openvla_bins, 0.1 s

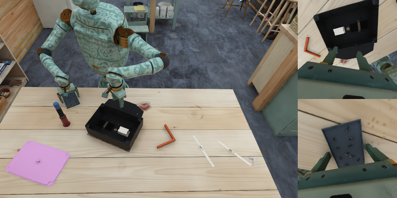R -591 -4 1380, -5 65 76, -85 37 -37, 110. L -179 17 1061, -5 65 76, -66 -59 46, 60. Base. Camera 1083, 4 -65 -76

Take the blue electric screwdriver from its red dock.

128 122 121 128 128 128 255 128 128 128 128 128 128 138 128 128 128
